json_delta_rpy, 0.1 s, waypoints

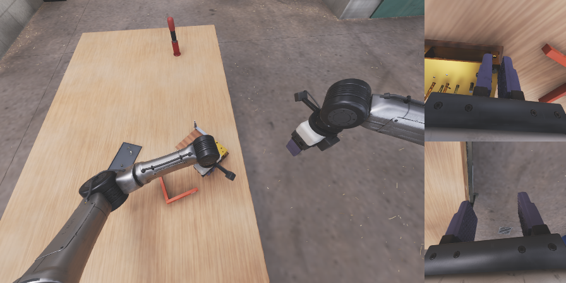R 450 -251 276, 0 0 -100, 46 -89 0, 60. L 439 25 57, -2 -2 -100, -71 71 0, 12. Base. Head 2 62. Camera 224 2 703, 47 2 -88, 3 -100 0

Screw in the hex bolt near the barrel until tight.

{"right": {"position": {"x": 0.4, "y": 0.5, "z": 0.5}, "rotation": {"roll": 0.1, "pitch": 0.0, "yaw": 0.0}}, "left": {"position": {"x": 4.2, "y": -3.4, "z": 0.1}, "rotation": {"roll": 0.0, "pitch": 0.0, "yaw": 26.5}, "grip": 0.10}, "head": {"pan": -0.1, "tilt": -0.1}}
